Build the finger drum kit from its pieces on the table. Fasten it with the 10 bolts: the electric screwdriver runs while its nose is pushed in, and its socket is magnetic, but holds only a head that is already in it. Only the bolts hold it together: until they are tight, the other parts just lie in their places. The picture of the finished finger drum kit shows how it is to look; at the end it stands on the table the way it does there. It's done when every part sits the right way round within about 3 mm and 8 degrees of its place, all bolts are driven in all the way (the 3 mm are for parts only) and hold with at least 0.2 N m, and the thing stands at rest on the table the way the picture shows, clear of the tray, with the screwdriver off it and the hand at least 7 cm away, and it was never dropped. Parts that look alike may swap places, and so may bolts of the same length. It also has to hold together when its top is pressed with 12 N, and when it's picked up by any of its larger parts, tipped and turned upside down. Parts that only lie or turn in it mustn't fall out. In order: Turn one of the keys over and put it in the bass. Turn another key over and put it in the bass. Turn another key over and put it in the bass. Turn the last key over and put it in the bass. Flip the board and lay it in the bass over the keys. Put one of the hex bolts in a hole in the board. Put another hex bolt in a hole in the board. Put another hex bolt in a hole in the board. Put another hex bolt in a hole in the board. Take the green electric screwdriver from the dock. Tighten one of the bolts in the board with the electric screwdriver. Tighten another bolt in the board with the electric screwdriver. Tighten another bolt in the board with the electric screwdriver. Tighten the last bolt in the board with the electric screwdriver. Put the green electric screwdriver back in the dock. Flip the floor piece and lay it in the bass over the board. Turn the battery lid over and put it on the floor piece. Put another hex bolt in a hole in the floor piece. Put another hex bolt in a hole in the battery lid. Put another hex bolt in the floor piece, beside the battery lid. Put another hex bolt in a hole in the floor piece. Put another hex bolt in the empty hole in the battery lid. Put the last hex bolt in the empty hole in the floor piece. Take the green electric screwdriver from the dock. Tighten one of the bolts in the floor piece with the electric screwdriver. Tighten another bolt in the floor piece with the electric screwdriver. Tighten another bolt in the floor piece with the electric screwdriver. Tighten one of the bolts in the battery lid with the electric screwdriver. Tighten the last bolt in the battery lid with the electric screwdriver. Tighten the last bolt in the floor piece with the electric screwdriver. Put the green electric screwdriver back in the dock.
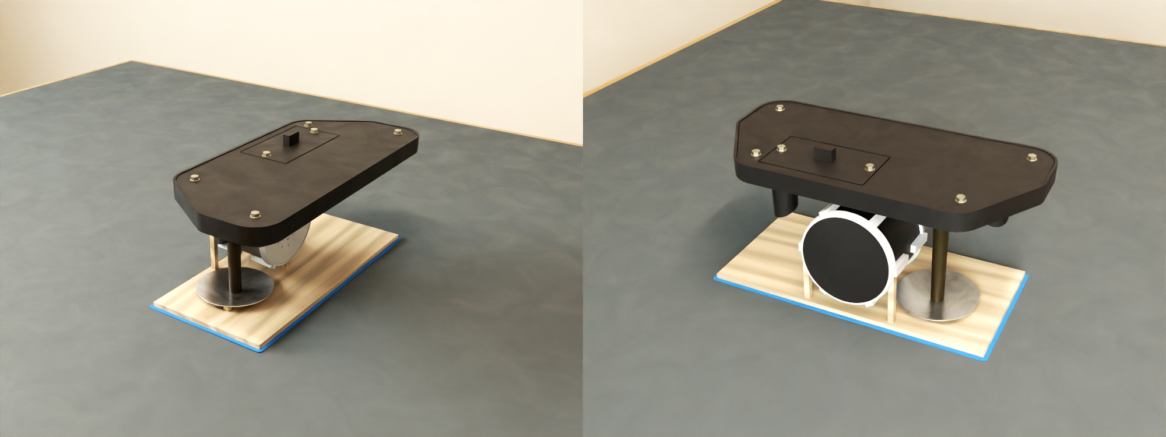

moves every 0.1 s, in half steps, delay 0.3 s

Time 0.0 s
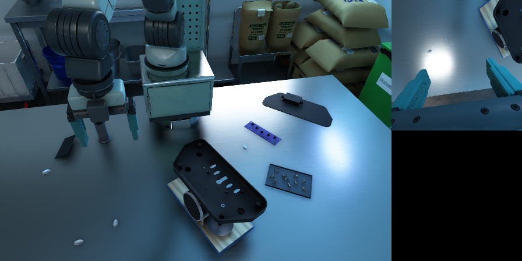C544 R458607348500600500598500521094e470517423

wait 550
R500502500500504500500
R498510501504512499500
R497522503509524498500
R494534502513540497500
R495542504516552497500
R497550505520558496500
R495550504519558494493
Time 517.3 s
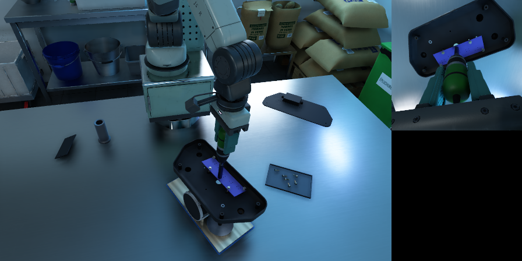C544 R522627363499600499458500591036e486520418

hold
hold
hold
hold
hold
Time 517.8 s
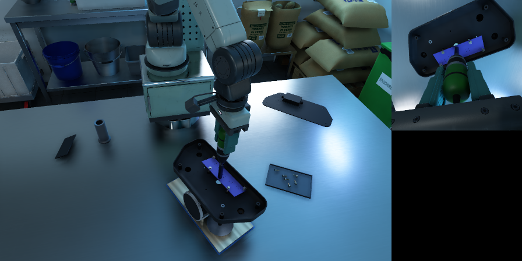C544 R522627363499600499458500591036e486520418

hold
hold
hold
hold
hold
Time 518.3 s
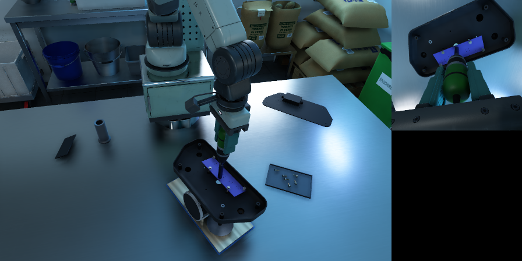C544 R522627363499600499458500591036e486520418

hold
hold
hold
hold
hold
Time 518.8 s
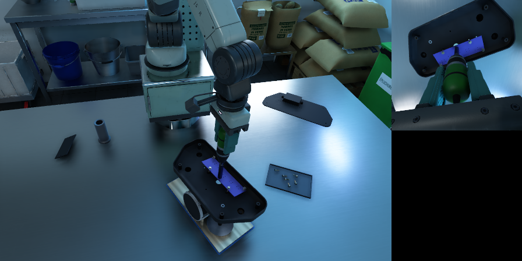C544 R522627363499600499458500591036e486520418

hold
hold
hold
hold
hold
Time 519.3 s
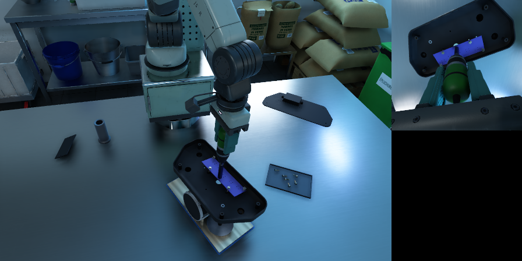C544 R522627363499600499458500591036e486520418

hold
hold
hold
hold
hold
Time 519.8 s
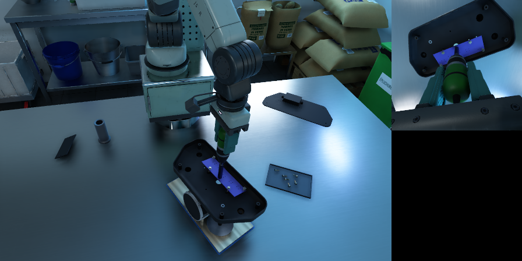C544 R522627363499600499458500591036e486520418

hold
hold
hold
hold
hold
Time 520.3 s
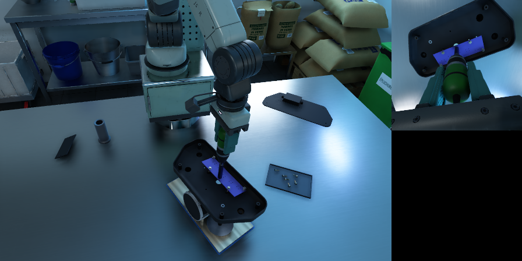C544 R522627363499600499458500591036e486520418

hold
hold
hold
hold
hold
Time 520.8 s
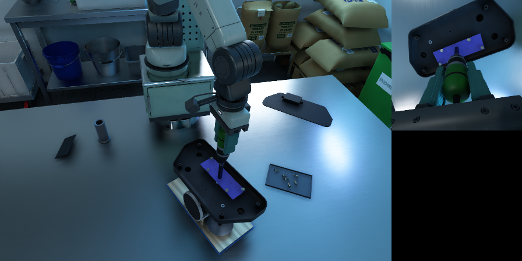C544 R522627363499600499458500591036e486520418

hold
hold
hold
hold
hold
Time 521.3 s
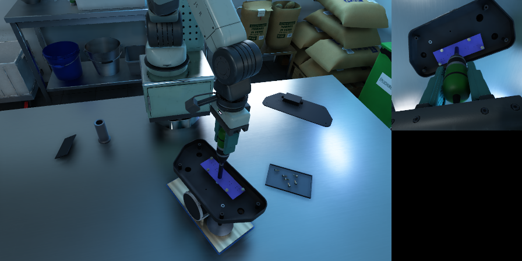C544 R522627363499600499458500591036e486520418

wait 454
R500498506
R500498516
R499500527
R499500535
R498498538
R500498537
R499500530
R500502516
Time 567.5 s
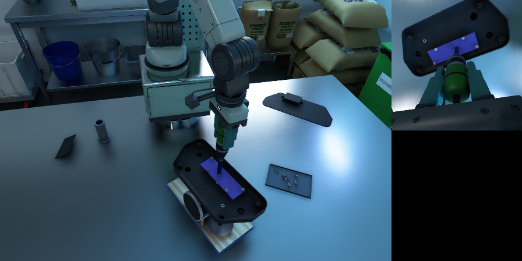C544 R522627368499600499458500591036e486518421

R501504507
hold
R500502500
R500502500
R500504500
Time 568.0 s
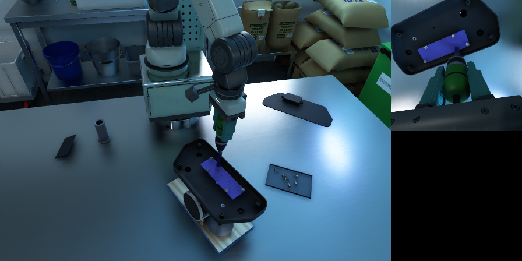C544 R522628375499600499458500591036e486516425

hold
R500504500
R501504502
hold
R500504503500500500500
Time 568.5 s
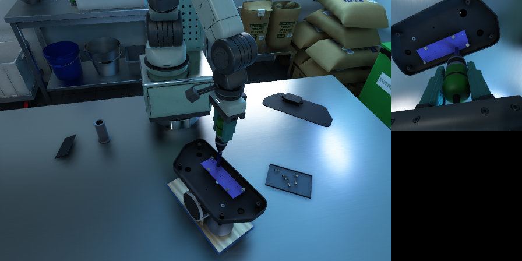C544 R522628375498600499458500591036e486516425

R498504501
hold
hold
hold
hold
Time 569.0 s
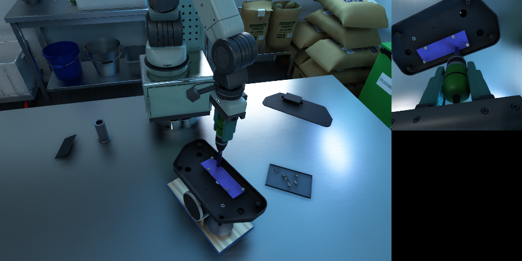C544 R522628375498600499458500591036e486516425

hold
hold
hold
hold
hold
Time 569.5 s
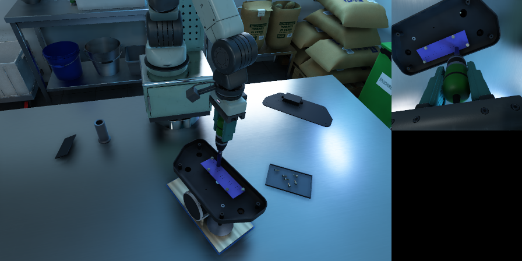C544 R522628375498600499458500591036e486516425

hold
hold
hold
hold
hold
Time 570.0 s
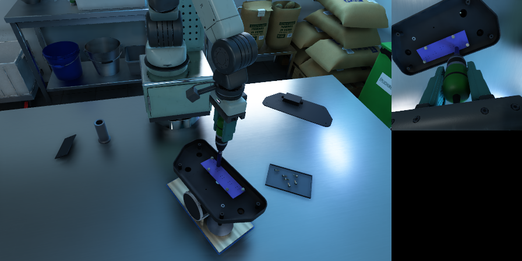C544 R522628375498600499458500591036e486516425

hold
hold
hold
hold
hold
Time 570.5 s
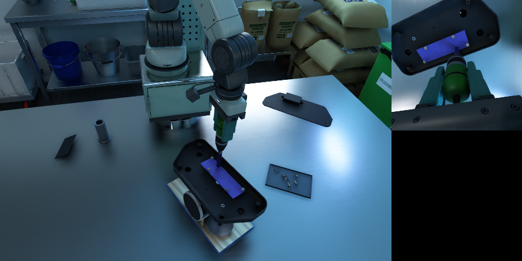C544 R522628375498600499458500591036e486516425

hold
hold
hold
hold
hold
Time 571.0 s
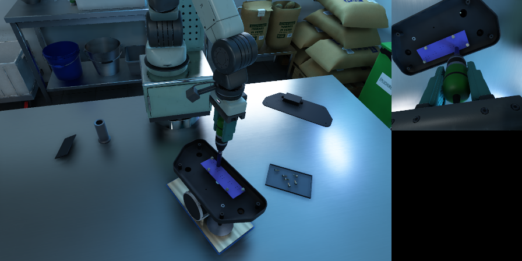C544 R522628375498600499458500591036e486516425

hold
hold
hold
hold
hold
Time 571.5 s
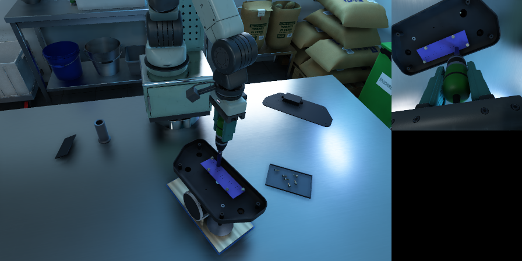C544 R522628375498600499458500591036e486516425

hold
hold
hold
hold
hold
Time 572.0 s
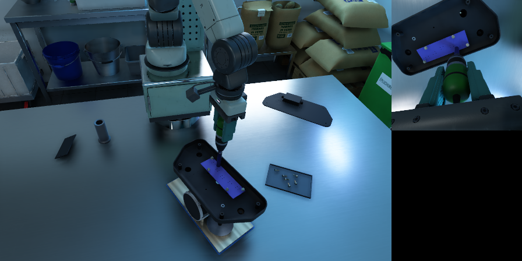C544 R522628375498600499458500591036e486516425

hold
hold
hold
hold
hold
hold
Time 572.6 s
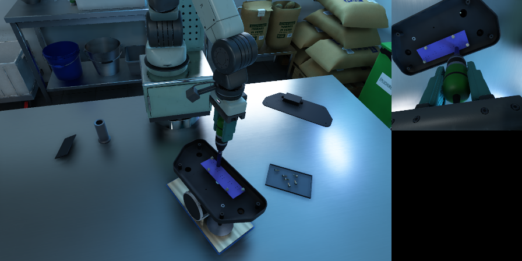C544 R522628375498600499458500591036e486516425

hold
hold
hold
hold
hold
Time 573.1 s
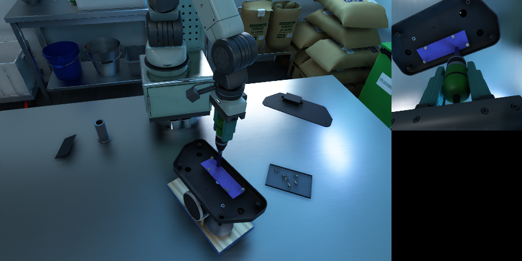C544 R522628375498600499458500591036e486516425

hold
hold
hold
hold
hold
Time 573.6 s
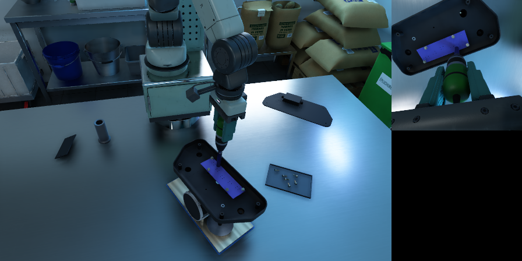C544 R522628375498600499458500591036e486516425

hold
hold
hold
hold
hold
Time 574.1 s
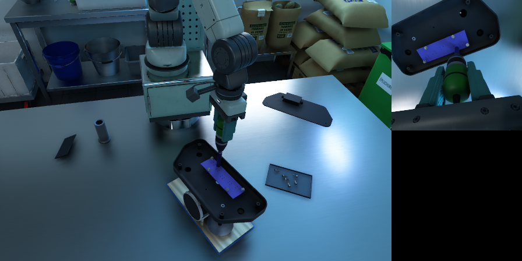C544 R522628375498600499458500591036e486516425

hold
hold
hold
R500500500
R501488502
